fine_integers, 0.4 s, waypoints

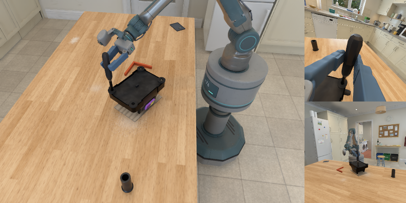R 756 -29 281, 81 48 -34, 51 -86 -1, 28. Base. Camera 839 730 858, -25 -62 -74, -93 38 0
75640,-2942,28089,-22604,-6158,-15888,2810,0,0,0

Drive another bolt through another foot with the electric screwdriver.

75645,-2913,27722,-22667,-6143,-15905,1462,4,6,0
